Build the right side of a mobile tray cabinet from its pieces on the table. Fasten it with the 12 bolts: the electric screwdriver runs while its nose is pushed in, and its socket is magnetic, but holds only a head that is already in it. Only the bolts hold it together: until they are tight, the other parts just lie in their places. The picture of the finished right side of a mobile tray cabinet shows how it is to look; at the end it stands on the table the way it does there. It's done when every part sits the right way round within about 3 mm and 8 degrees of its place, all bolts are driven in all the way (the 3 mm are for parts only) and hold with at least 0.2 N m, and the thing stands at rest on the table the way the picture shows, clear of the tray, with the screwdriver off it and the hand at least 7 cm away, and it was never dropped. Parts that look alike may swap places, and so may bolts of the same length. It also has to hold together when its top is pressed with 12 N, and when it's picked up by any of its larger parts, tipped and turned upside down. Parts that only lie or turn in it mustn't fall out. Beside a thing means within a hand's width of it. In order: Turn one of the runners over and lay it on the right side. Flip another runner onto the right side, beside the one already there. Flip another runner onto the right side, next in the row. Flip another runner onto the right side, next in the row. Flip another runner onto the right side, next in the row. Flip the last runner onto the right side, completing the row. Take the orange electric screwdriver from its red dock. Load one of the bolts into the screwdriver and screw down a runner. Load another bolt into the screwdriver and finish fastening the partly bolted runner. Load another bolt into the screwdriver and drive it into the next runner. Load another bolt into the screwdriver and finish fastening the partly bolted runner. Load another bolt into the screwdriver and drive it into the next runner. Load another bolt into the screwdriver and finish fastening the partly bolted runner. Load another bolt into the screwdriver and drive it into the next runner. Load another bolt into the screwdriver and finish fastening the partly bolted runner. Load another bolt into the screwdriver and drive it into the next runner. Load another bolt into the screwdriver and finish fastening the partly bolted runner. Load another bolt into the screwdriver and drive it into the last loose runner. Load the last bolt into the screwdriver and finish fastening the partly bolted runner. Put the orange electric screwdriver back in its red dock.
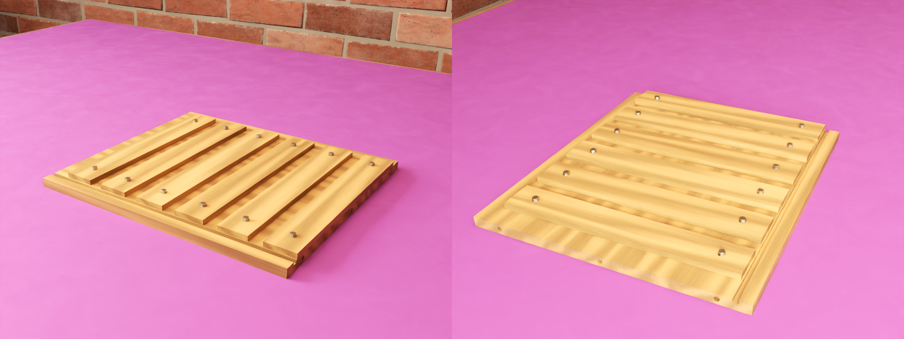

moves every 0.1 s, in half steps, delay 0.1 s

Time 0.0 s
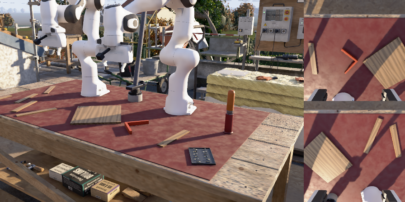C516 R359557677500600500417500555080e391480790 L453567605500600500417500555080e533480687

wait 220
R500502500500500500475
R498508501
R496516505500502500500
R491530508500506500500
R485544511500508500500
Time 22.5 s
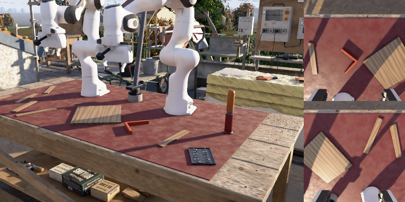C516 R358559678500600501417500556063e391480790 L453567605500600500417500555080e533480687

R483562514500508500500
R479576516500510500500
R477590520500512500500
R475596521498514501500
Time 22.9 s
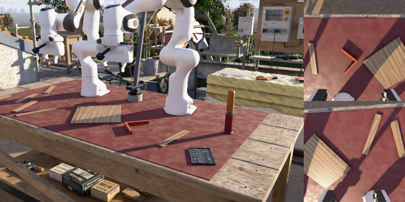C516 R355571681500600501421500561055e390480788 L453567605500600500417500555080e533480687

R474598524498514501500
R474600524500514500500
R474600524500514500500
R474598524498514501500
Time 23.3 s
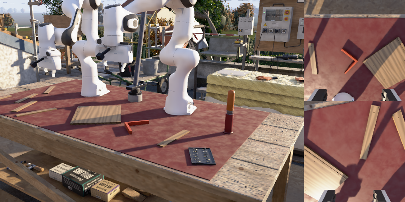C516 R349592685501600501427500569055e386481780 L453567605500600500417500555080e533480687

R476590523498514501500
R478584522498512501500
R480570518498510501500
R485556515500506500500
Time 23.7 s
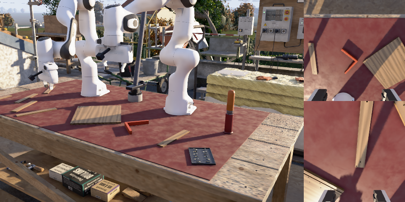C516 R344611690501600500435500576055e378483769 L453567605500600500417500555080e533480687

R491536508501504502500
R493522504
R498508501498502501500
R500502500
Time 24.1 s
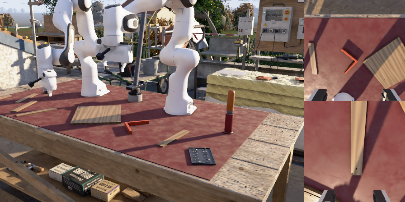C516 R342620692500600501437499578055e374485763 L453567605500600500417500555080e533480687

R500500500
hold
hold
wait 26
R499502498500500500495 L498500501500500500475
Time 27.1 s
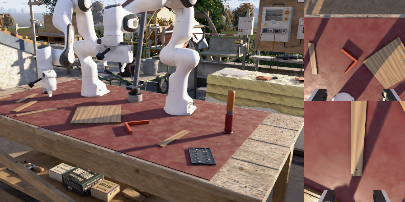C516 R342621692500600500438500578055e374486763 L453567605500600500417500555080e533480687

R493506495 L497504506502500503500
R483514491 L493508513506500510500
R470524483 L489514522512500516500
R459536477500502500500 L485520534515500523500
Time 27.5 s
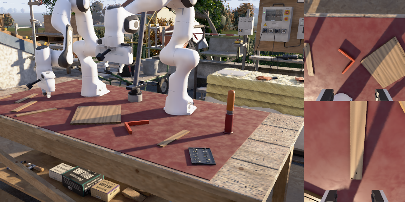C516 R339623691500600500438500578050e372487761 L452568607495600503417494555055e534480688

R451546470 L478528547520500532500
R450550468500502500500 L476532555527500540500
R458550473 L472540564530500545500
R469548481 L469542568533500550500
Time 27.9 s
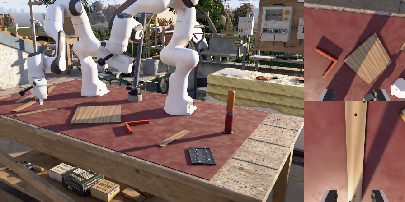C516 R330632685501600501439500579050e364493751 L447574617471594519422465552055e536480689

R483542491 L468544570534500552500
R495534498 L469544572536500551500
R500528500498502501500 L469542572535500549500
R502526499 L469542572535500549500
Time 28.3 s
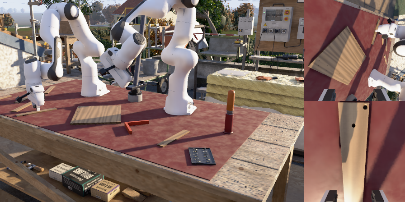C516 R326641683500600501439500579050e359500744 L441583632440570540442428539055e536480686

R502518499 L468542570536500551500
R502510499500500500460 L472540569534498552500
R500504500500500500460 L473536561532498549500
R500502500500500500460 L476532555529500543500
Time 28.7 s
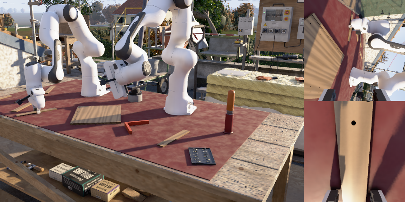C516 R327644683501600501440500580039e358502742 L434592647421533552473405518055e526482678

R500500500500500500466 L482526545524500535500
L486520536519498526500
L490514524513500518500
L494508515509500511500
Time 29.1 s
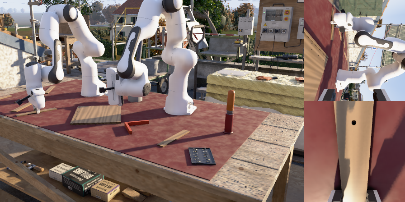C516 R327644683500600501440500580033e358502741 L430597656417506555495400503055e512487668

L496502505504500507500
R499500498
L500500500
hold
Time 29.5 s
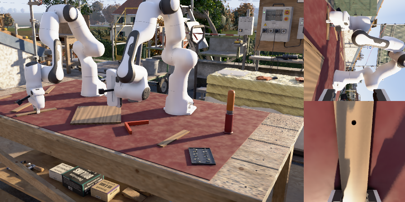C516 R326644683500600501440500580033e358502741 L430598657416501555500400501055e509489666

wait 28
R500498500
R500494500 L500502500
R500486500 L502502499
R500476500
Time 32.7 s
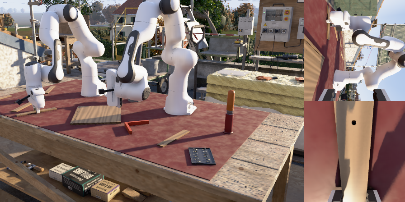C516 R327643683500600501440500580033e358502742 L430598657416501555500400501055e509489666

R502466499 L503500498
R504456500499498498500
R510446497496498497500 L502500499
R518436495495498496500 L502500499
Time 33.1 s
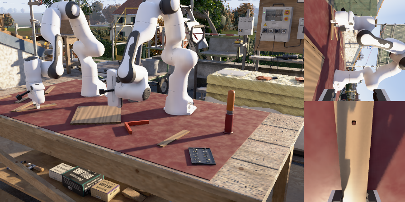C516 R327636683501600500439501579033e360498746 L430598657416501555500400501055e509489666

R529428491491498491500
R543420487486496487500
R556420485482496485500
R567426481479494482500
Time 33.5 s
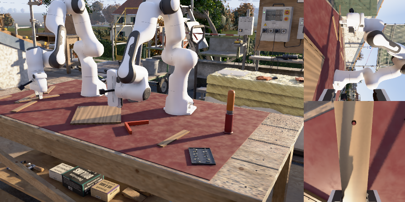C516 R335620680507599491438512577033e366490757 L430598657416501555500400501055e509489665

R573440479477492479500
R579452477476492477500
R583464476476492474500
R585476475475492475500
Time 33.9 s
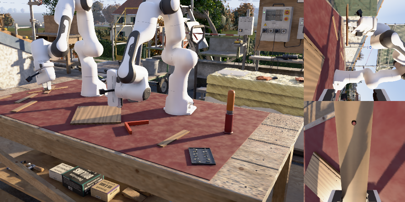C516 R350608676523594474437534570033e376484766 L430598657416501555500400501055e509489665

R585486475474492474500
R583494476474492474500
R580496476475492473500
R579498477475492473500
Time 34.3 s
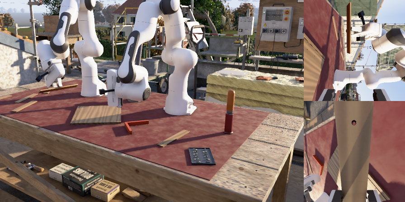C516 R368605671541581459442558557033e380484767 L430598657416501555500400501055e509489665

R575498478474492471500
R570498481474492471500
R566496483474492471500
R565496484474492471500
